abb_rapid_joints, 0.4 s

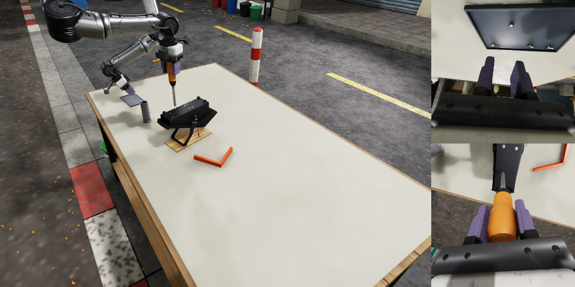R joints 60 35 -79 94 65 -85 -33, 519 -166 362, 0 0 -100, 100 1 0, 37. L joints 21 -1 -131 79 16 -98 -2, 55 38 74, 33 41 -85, -79 61 -1, 28. Torso joints 636. Base. Camera 1166 -1004 788, -37 70 -61, 88 47 0
T_ROB_R: MoveAbsJ [59.9,35.3,-78.9,94.4,65.4,-84.6,-32.8], vmax, fine, tool0;
T_ROB_R: g_MoveTo 37.1;
T_ROB_L: MoveAbsJ [21.3,-0.7,-130.6,79.2,16.5,-98.1,-1.9], vmax, fine, tool0;
T_ROB_L: g_MoveTo 28.3;
Set_torso [635.6];
Set_base [0.0,0.0,0.0];

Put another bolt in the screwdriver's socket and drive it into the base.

T_ROB_R: MoveAbsJ [60.0,35.3,-78.8,94.5,65.5,-84.7,-32.8], vmax, fine, tool0;
T_ROB_R: g_MoveTo 0.0;
T_ROB_L: MoveAbsJ [19.3,-0.3,-128.8,76.8,13.9,-97.5,-4.5], vmax, fine, tool0;
